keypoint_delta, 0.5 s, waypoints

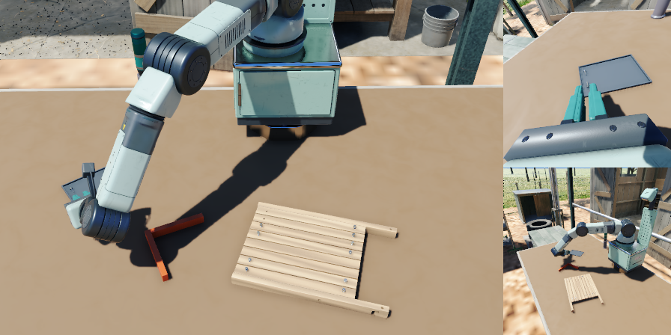R -383 872 858, -47 49 73, 84 0 54, 12. Camera 915, 0 67 74, 100 0 0

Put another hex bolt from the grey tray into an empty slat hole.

R477518533500500501500500501
